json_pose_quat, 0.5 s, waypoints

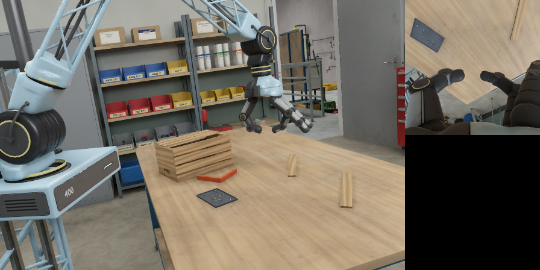R 654 301 1025, 0 0 -100, 95 -30 0, 32, tips 0 -29 158, 30 123 159, 0 26 161, -30 124 157. Base. Camera 664 -721 1250, -20 96 -20, 97 18 -13
{"arm": {"position": [0.654, 0.301, 1.025], "rotation": [0.001, 0.808, 0.590, -0.002], "gripper": 0.032, "thumb": [0.000, -0.029, 0.158], "index": [0.030, 0.123, 0.159], "middle": [0.000, 0.026, 0.161], "ring": [-0.030, 0.124, 0.157]}, "base": [0.000, 0.000, 0.000]}

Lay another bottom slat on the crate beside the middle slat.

{"arm": {"position": [0.667, 0.273, 1.025], "rotation": [0.001, 0.820, 0.572, 0.001], "index": [0.030, 0.125, 0.157], "middle": [0.000, 0.027, 0.161]}, "base": [0.000, 0.000, 0.192]}
